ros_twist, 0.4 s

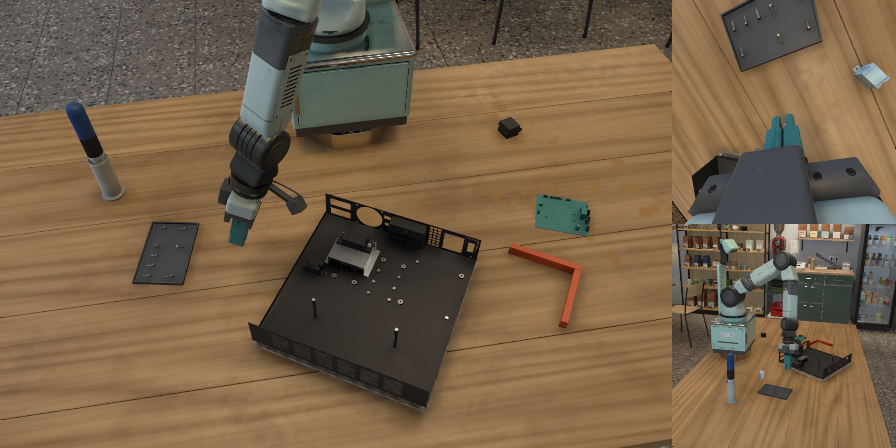R 360 -256 70, 4 -30 -95, -94 31 -13, 6. Camera 1050 -164 892, -64 8 -76, 15 99 -2

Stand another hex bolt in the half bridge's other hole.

twist: {linear: {x: 0.003, y: 0.233, z: 0.034}, angular: {x: 1.09, y: -0.35, z: -0.24}}
gripper: {position: 0.004}
